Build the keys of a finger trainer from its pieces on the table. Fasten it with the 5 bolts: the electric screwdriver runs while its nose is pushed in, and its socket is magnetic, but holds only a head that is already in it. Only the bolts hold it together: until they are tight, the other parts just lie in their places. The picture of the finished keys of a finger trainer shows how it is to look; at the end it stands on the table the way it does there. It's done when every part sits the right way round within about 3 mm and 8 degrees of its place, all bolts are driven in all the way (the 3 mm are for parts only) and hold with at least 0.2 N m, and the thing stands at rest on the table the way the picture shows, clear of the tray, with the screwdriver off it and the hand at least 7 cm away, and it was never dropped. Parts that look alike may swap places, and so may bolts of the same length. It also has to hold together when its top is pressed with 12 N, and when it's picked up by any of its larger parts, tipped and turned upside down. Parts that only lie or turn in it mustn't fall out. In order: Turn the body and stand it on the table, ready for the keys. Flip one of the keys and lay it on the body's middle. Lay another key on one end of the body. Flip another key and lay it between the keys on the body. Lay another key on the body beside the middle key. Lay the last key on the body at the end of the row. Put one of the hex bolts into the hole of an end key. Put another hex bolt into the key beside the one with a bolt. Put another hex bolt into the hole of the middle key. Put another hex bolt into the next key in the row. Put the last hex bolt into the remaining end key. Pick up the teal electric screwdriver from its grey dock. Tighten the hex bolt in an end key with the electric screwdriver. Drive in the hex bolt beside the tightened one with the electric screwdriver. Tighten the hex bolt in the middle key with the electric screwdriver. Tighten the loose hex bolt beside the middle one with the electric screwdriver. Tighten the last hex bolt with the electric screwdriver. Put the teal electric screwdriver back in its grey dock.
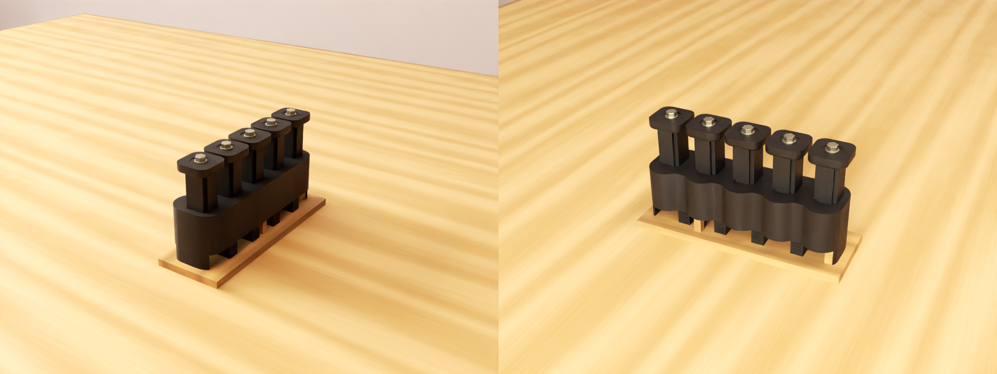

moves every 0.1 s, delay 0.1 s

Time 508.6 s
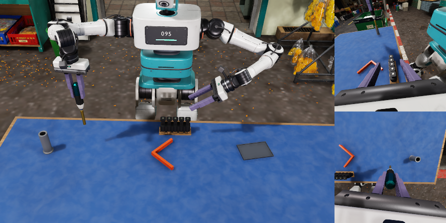C540 R404698510501600500401501513029e375655575 L526723538416555499498500600072e629689598

R454496491499502500500 L500483500
R452496490499502500500 L500492500
R450497489500502501500
R451497488500502501500
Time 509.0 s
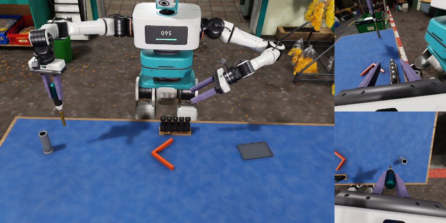C540 R382697506501600500401501516029e374654576 L527714538416555499498500600072e630686597

R455500489
R467508492499501502500
R481517494
R492524497500500501500
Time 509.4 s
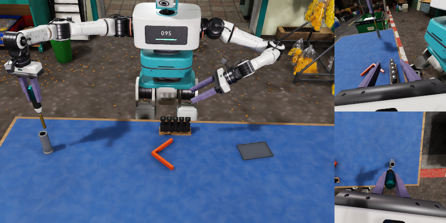C540 R363698501501600500402501519029e379653571 L527714538416554499498500600072e630686597

R498528499
R501529499
R502527500
R501526500
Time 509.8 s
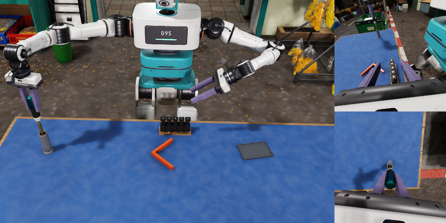C540 R361710500500600500402500519029e377658572 L527714538416554499498500600072e630686597

R500526500
R501527500
R501524500
R500517500 L500500500
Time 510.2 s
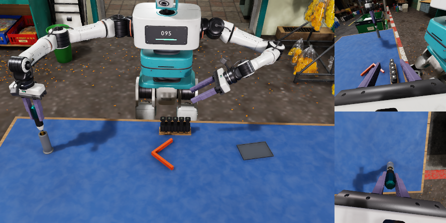C540 R361723500500600500402500519029e375663573 L527714538416554499498500600072e630686597

R500509500
R500503500
hold
hold
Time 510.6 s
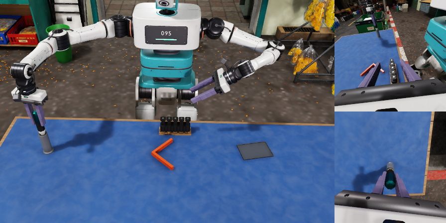C540 R361728500500600500402500519029e375666573 L527714538416554499498500600072e630686597

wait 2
R501500500
R500501500
R500503500
R500503500
R501503500
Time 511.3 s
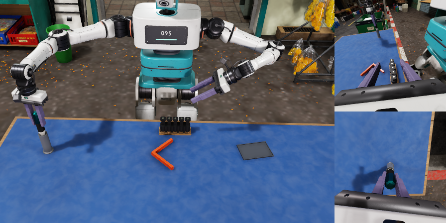C540 R361729500500600500402500519029e375666573 L527714538416554499498500600072e630686597

R500503501
R500503501
R500504500
hold
